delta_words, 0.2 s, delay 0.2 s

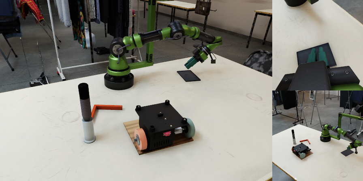R 328 495 1216, -70 71 -6, -8 0 100, 12. Camera 557, 1 49 87, 100 -2 0

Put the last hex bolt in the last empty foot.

R left 2 down 33 cw 1
